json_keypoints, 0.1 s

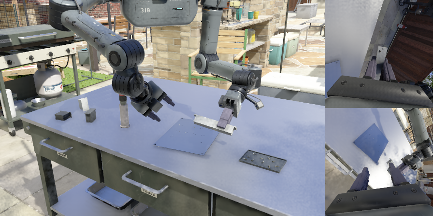R 453 -82 237, -53 56 -64, -7 72 69, 58. L 469 121 160, 55 -58 -60, 54 -31 79, 19. Base. Camera 1371 -255 601, -92 17 -36, 19 98 -3
{"right": {"points": [517.4, -148.4, 313.2, 455.9, -109.7, 210.0, 450.6, -53.4, 263.8]}, "left": {"points": [403.7, 190.5, 231.9, 479.6, 114.5, 174.9, 458.9, 126.5, 144.5]}, "base": [0.0, 0.0, 0.000]}

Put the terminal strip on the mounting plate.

{"right": {"points": [502.2, -135.2, 303.9, 430.4, -81.9, 216.0, 428.7, -38.0, 274.4]}, "left": {"points": [360.0, 183.0, 227.8, 441.7, 100.1, 196.0, 431.0, 103.2, 171.5]}}
